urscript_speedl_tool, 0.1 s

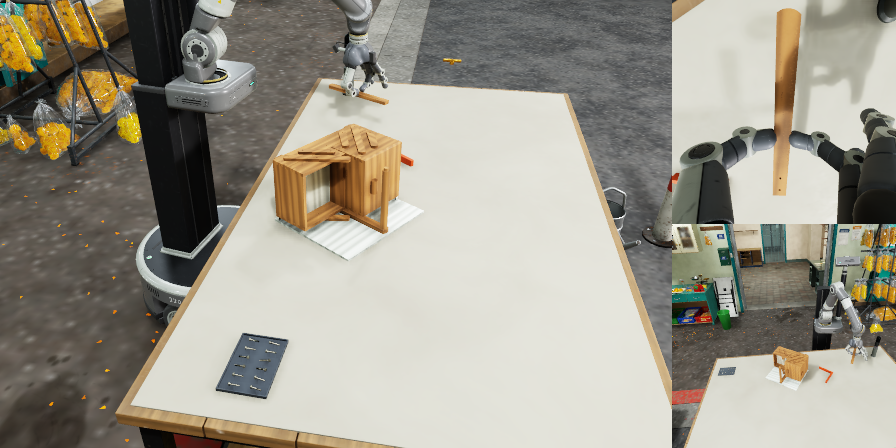R 78 754 1954, 3 100 4, 65 -5 76, 14, tips 0 -22 158, 30 105 171, 0 16 160, -30 105 171. Base. Camera 855, 0 55 84, 100 0 0

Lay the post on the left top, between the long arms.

speedl(in_tool([0.001, 0.009, -0.158, 0.00, 0.00, 0.00]), a=5)
rq_move(254)
set_thumb([0.000, 0.000, 0.000])
set_index([0.000, 0.000, 0.000])
set_middle([0.000, 0.000, 0.000])
set_ring([0.000, 0.000, 0.000])
set_base([0.000, 0.000, 0.00])
